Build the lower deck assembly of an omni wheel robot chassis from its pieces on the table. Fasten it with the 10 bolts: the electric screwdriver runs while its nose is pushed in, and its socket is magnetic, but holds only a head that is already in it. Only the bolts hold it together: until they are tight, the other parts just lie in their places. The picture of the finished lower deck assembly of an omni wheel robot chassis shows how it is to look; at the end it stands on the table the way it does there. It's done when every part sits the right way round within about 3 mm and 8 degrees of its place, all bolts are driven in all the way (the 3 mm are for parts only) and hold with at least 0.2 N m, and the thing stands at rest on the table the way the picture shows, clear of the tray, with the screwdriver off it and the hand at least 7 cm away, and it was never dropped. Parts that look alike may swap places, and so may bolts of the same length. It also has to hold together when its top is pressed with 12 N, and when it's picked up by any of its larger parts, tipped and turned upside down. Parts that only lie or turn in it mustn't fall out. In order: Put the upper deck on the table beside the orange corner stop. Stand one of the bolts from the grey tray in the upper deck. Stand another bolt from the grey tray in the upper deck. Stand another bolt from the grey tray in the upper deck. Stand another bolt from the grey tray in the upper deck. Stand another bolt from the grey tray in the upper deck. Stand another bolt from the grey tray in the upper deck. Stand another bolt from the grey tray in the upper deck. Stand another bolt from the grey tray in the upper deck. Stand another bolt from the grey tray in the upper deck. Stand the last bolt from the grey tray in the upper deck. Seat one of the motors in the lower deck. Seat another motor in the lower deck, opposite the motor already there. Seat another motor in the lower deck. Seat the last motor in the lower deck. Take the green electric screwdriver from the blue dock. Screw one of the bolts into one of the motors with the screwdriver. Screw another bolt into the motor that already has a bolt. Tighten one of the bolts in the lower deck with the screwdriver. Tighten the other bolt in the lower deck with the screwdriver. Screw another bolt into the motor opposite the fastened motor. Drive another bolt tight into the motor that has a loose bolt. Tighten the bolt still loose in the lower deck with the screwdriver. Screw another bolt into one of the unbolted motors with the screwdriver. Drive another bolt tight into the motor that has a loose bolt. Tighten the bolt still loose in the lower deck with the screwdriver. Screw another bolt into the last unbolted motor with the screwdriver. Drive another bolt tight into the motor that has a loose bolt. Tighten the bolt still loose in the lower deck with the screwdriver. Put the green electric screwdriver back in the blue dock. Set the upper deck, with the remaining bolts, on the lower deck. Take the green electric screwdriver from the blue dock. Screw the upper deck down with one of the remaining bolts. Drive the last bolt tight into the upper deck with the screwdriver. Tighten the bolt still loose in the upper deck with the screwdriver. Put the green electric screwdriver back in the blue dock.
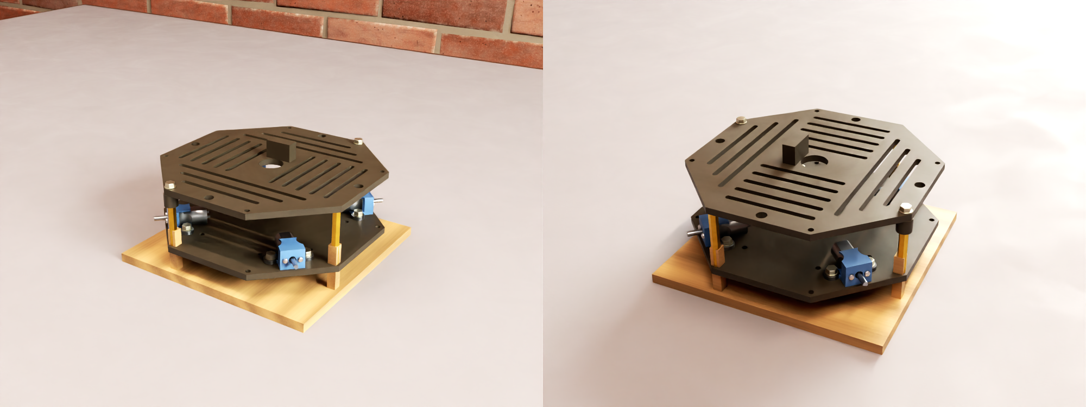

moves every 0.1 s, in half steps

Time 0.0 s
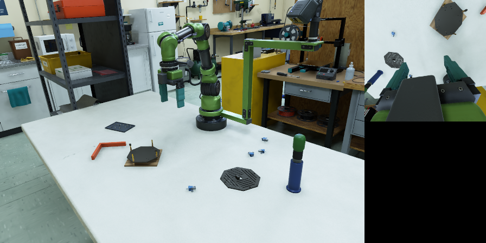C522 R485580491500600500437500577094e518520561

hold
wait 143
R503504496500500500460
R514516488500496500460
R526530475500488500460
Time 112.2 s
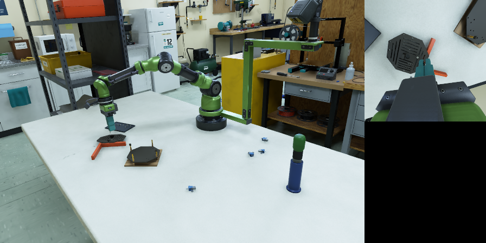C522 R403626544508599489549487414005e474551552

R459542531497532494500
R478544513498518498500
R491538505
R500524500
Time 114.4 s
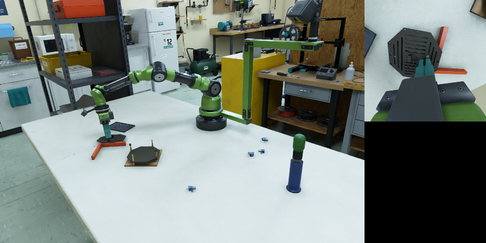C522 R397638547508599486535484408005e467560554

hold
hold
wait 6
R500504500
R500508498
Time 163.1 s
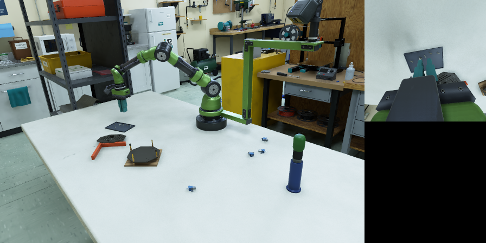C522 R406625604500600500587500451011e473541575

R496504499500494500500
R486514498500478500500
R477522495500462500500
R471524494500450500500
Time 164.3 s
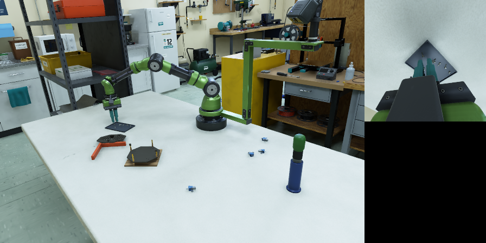C522 R391639603500600500588500547011e462554584

R496528497500478502500
R500514498500490502500
hold
R500500500500500500500
R500500500
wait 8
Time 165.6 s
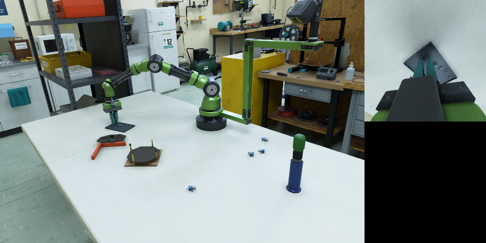C522 R391642602500600500584500554011e462556584

R498504500
R498506502
hold
R500502500
hold
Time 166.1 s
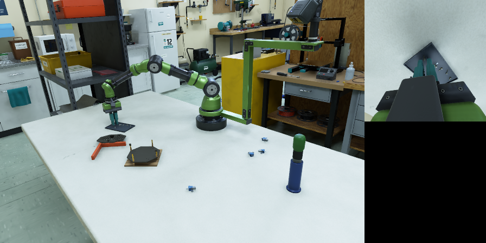C522 R391643602500600500584500553011e461556585

R500500500500500498500
R500500500
R500502500
R500508500
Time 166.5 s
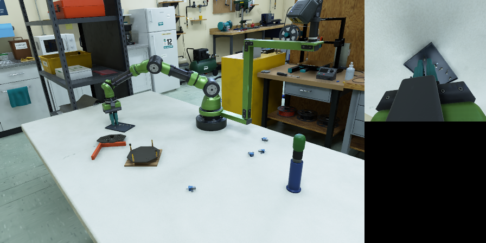C522 R391643602500600500584500554011e461557585

R500514500
R500510500
hold
R500500500
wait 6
R500500500500500500496
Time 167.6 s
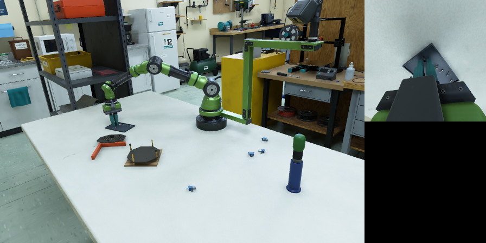C522 R391645602500600500584500553011e460558585

hold
hold
R500500500500500500497
hold
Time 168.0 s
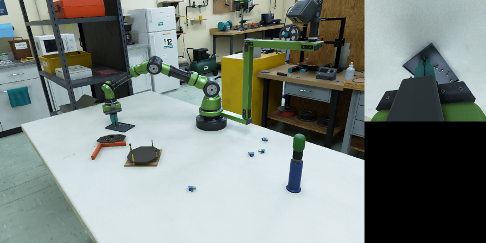C522 R391645602500600500584500553006e460558585

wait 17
R500482500
R500458500500498500500
R499440492508480503500
R497430477517458506500
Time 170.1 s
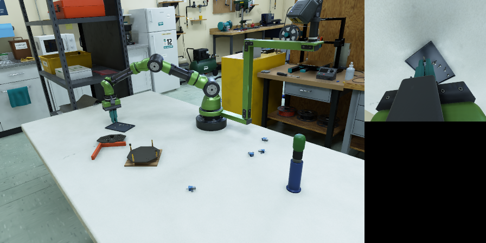C522 R391637602499600502581499558006e463554584

R500426468523446507500
R503426466525444506500
R508434457528444502500
R514442445530446500500
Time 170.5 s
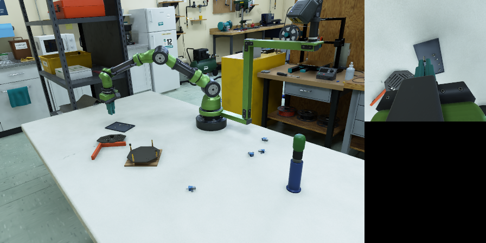C522 R392622594491598519551488585006e471543575

R520460432531446496500
R521476422531446494500
R526490419531448492500
R527498421532448490500
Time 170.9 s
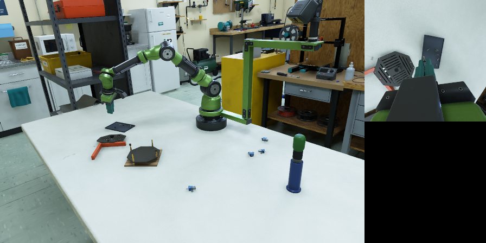C522 R395616580484593534519469593006e479538563

R529500425534450489500
R531500426536452487500
R535500424537454483500
R537500422537454481500
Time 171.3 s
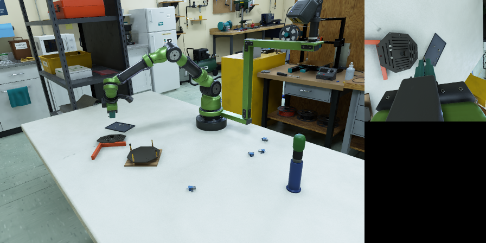C522 R403616562476582552476444579006e486539552

R535500424537456479500
R536502428540458477500
R540504431540460475500
R542502429540460475500
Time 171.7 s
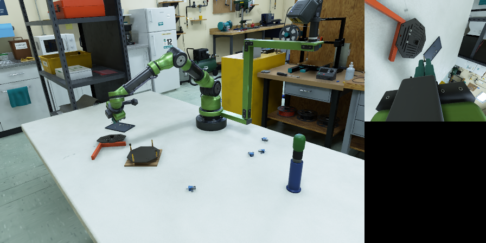C522 R411616546470570565444432548006e491544541

R544500429542462474500
R548500432542466472500
R549500436543468470500
R551500437545470468500
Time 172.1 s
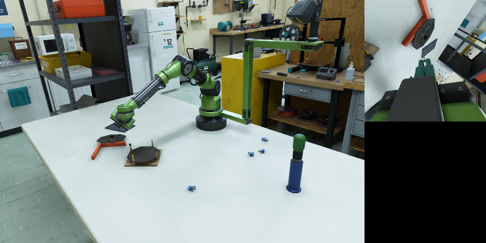C522 R420616531465555576422438509006e497551530

R555500439545472466500
R556500443545474466500
R558502446545478466500
R560506444545480464500
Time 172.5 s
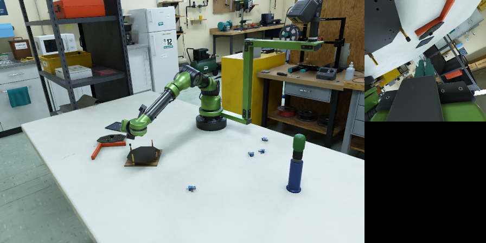C522 R433616518461538584411463475006e504562520

R562518450548482462500
R558534458548484462500
R547550466534490471500
R534560474518496484500
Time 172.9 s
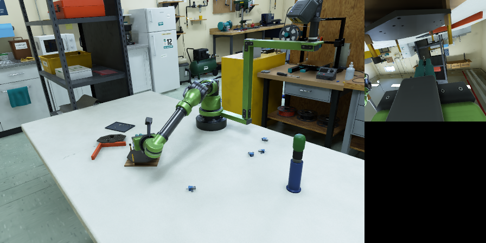C522 R444621509459522588409494459006e511578513

R518556486
R506548497
R502532500
hold
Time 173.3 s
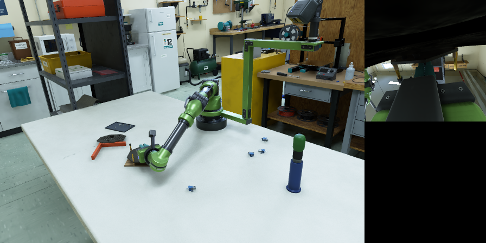C522 R447633506459519589409500458006e510587512

hold
hold
hold
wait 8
R500502500
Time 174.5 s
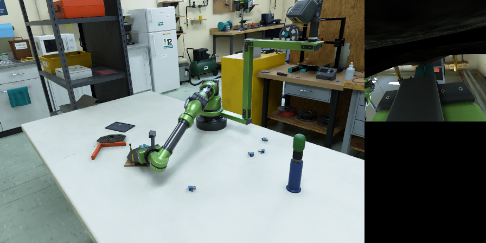C522 R447633506459520589409500458006e510587512

R500506500
R498512502
R498510502
R500504500
